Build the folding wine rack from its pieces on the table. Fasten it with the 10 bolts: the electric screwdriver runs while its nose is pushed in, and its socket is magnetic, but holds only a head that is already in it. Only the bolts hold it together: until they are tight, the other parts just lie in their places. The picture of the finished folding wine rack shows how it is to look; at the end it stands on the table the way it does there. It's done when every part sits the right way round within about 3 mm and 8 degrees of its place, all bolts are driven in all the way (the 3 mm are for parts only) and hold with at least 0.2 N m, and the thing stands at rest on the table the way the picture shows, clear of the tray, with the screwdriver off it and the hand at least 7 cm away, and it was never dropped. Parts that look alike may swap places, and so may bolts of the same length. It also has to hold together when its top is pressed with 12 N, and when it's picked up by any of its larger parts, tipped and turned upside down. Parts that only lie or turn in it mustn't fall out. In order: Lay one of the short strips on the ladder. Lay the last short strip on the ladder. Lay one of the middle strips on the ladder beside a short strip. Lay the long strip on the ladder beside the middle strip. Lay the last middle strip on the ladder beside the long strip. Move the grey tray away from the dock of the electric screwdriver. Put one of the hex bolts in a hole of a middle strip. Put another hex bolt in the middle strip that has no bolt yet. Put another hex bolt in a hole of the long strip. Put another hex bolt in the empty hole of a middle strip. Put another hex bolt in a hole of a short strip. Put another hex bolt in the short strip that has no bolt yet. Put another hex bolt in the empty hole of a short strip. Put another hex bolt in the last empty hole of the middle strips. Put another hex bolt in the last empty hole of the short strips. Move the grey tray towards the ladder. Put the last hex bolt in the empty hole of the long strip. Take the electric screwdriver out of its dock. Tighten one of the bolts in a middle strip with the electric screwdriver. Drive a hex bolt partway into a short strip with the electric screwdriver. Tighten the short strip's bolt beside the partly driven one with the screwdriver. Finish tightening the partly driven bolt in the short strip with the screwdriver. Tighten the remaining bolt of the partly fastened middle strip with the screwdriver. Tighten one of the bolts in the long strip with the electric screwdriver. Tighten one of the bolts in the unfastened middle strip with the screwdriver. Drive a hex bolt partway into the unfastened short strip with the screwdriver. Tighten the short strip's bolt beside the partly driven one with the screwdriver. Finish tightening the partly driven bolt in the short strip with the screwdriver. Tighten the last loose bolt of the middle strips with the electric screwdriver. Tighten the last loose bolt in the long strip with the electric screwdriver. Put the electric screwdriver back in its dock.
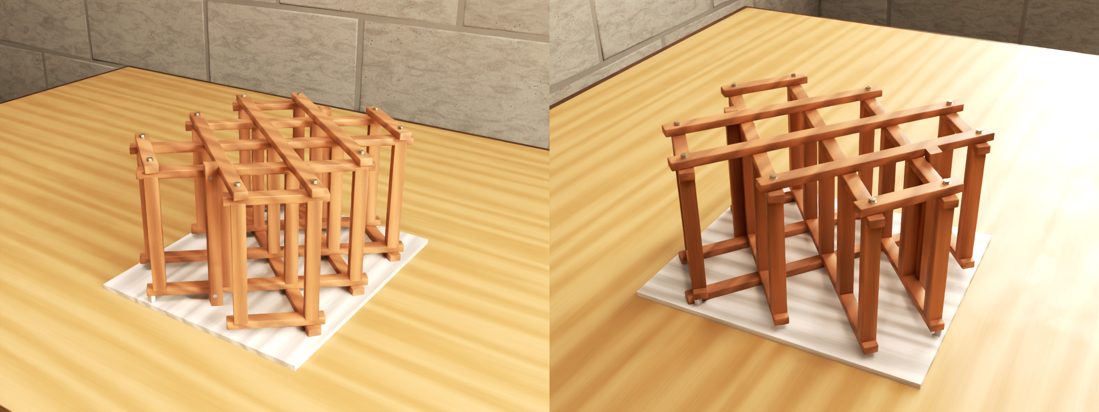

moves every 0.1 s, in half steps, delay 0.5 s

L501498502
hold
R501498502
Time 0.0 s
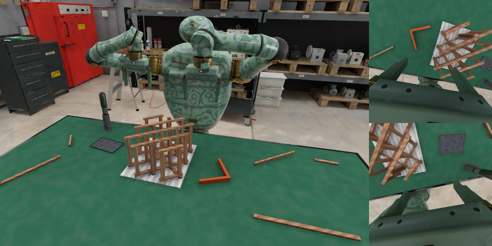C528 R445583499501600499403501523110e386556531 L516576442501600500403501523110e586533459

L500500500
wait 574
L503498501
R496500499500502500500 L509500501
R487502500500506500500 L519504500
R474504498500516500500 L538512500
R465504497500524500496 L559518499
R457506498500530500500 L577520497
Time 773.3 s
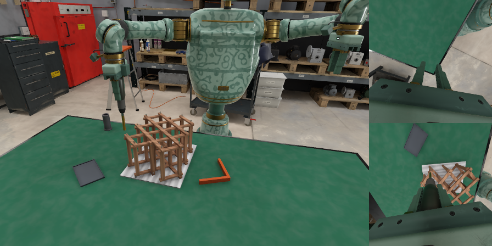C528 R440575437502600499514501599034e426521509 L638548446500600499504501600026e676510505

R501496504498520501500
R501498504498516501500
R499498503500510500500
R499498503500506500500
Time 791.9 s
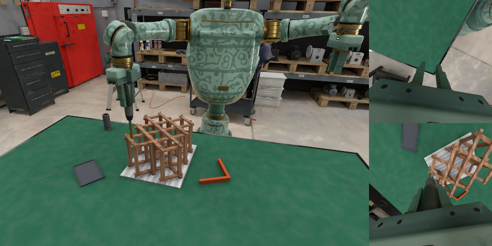C528 R451575422501600498548501588034e436522495 L638548445500600499504501600026e676510505

hold
hold
R503498501
R504500501
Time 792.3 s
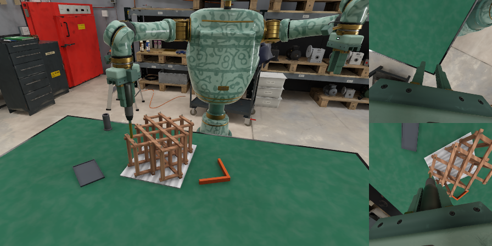C528 R451575422501600498548501588034e436522495 L638548445500600499504501600026e676510505

R508504499
R510506499
R508506499
R506506500
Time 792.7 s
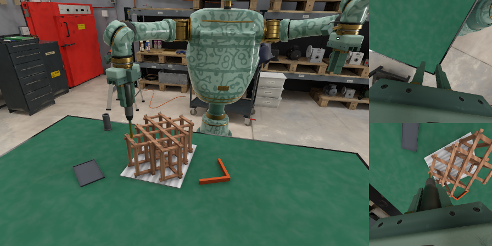C528 R451575422501600498548501588034e436522495 L638548445500600499504501600026e676510505

R504506501
R503504501
R501502502
R499500504
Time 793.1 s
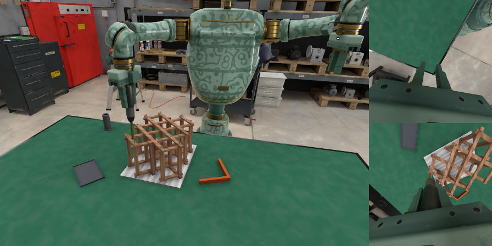C528 R452576422501600498548501588034e437523494 L638548445500600499504501600026e676510505

hold
R498498501
R497500499
hold
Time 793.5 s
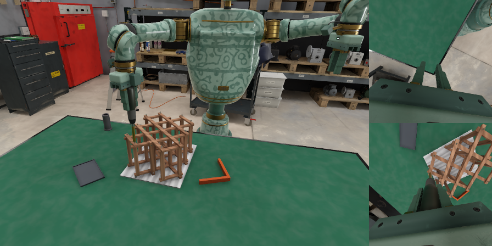C528 R453578422501600498548501588034e437524494 L638548445500600499504501600026e676510505

hold
hold
hold
hold
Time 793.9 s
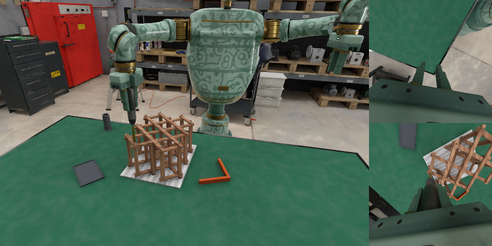C528 R453578422502600498548501588034e437524494 L638548446500600499504501600026e676510505

R500500500
hold
hold
R498498501
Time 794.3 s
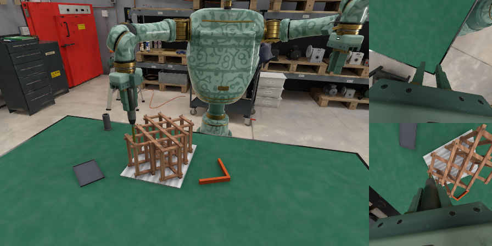C528 R453578422502600498548501588034e437524494 L639548446500600499504501600026e676510505

R498494501
R498490501
R501488502500498500500
R503492501500494500500
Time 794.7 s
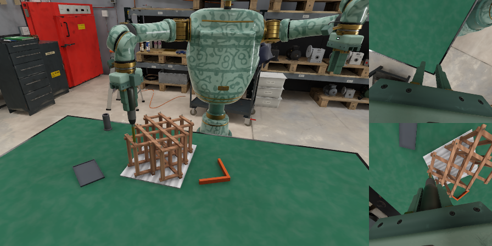C528 R453578422502600498548501588034e437524494 L639548446500600499504501600026e676510505

R503494501500488500500
R501494502500482500500
R501492502500478500500
R501492502500474500500
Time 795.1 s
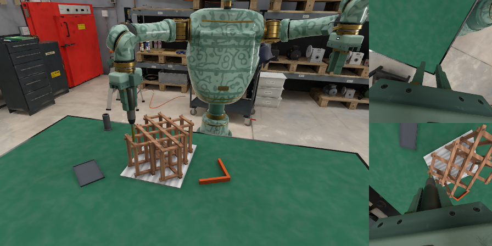C528 R453577422501600498548501588034e437523494 L638548445500600499504501600026e676510505

R500492500500474500500
R498494501500476500500
R499496503500480500500
R499496503500484500500
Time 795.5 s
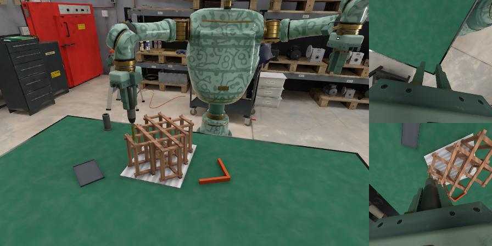C528 R453577422501600498540501592034e437523494 L638548445500600499504501600026e676510505

R497494503
R493494504500496500500
R493496504
hold
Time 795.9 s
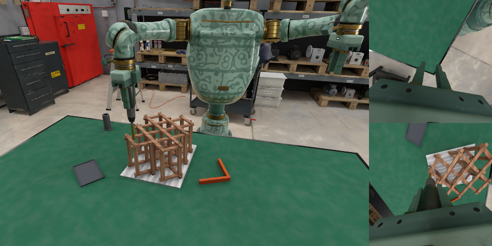C528 R453576422502600499522501597034e437522493 L638548445500600499504501600026e676510505

hold
hold
hold
hold
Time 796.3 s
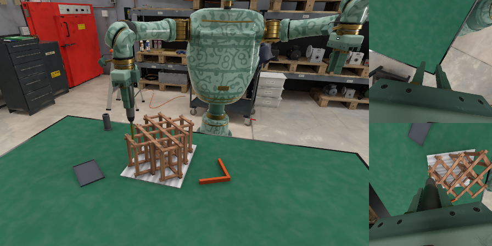C528 R452575422502600499515501599034e437521494 L638548445500600499504501600026e676510505

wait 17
R502498499
R506500498
R510502499
R508504499
R506504500
R503504501
R501502502
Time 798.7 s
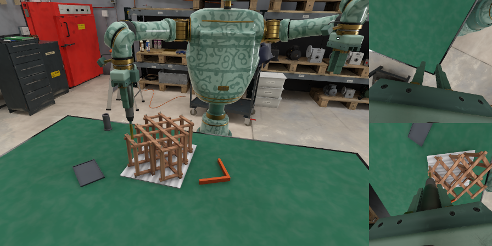C528 R452576422502600499515501599034e437522494 L638548446500600499504501600026e676510505

R501500502
R501500502
R501502502
hold
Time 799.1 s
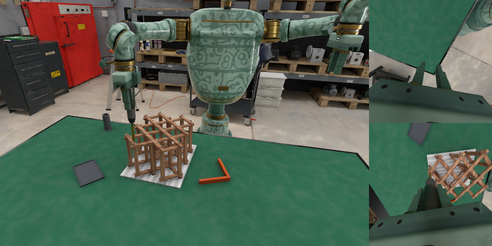C528 R453577422502600499515501599034e438522493 L638548445500600499504501600026e676510505

R501502502
hold
hold
hold
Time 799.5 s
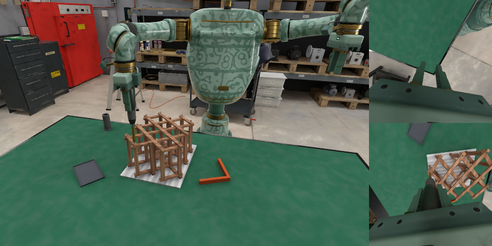C528 R453578422502600499515501599034e438523493 L638548445500600499504501600026e676510505

hold
hold
hold
hold
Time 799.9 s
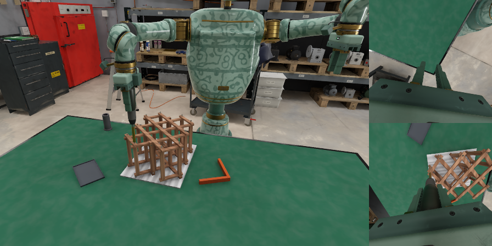C528 R453578422502600499515501599034e438523493 L639548446500600499504501600026e676510505

R500498500
R500494500
R501490502
R501486502
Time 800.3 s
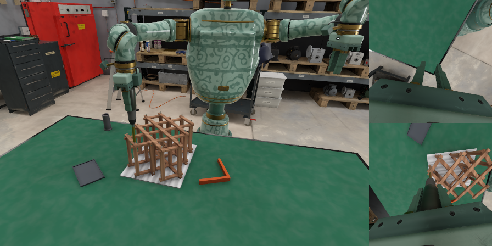C528 R453578422502600499515501599034e438523493 L639548446500600499504501600026e676510505

R503488501500498500500
R500492500500492500500
R500494500500486500500
R499492503500480500500
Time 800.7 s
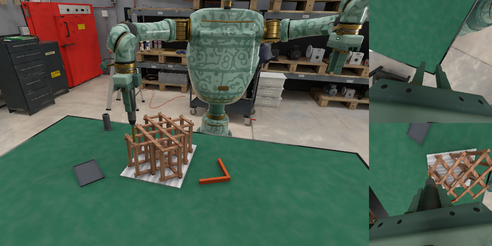C528 R453579422502600499515501599034e438523493 L638548445500600499504501600026e676510505

R499492503500476500500
R497494503500474500500
R499494503500474500500
R498492501500476500500
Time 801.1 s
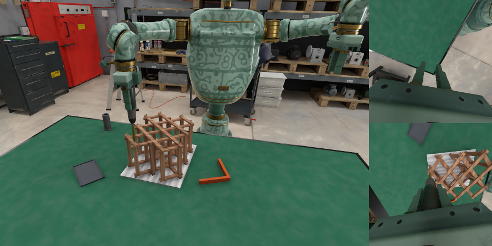C528 R453577422502600499512501599034e438522493 L638548446500600499504501600026e676510505

R497492499500482500500
R496494499500488500500
R494496500498494501500
R492496501
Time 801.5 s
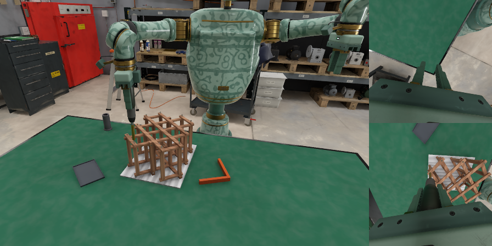C528 R453576422502600499493501600034e438521493 L638548446500600499504501600026e676510505

hold
hold
hold
hold
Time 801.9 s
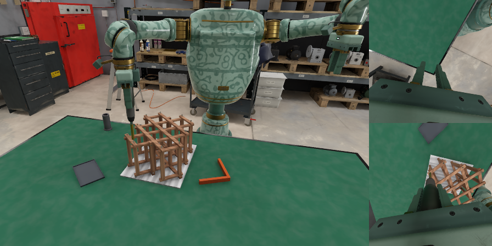C528 R452575422502600500481501598034e438520493 L638548445500600499504501600026e676510505

hold
hold
hold
hold
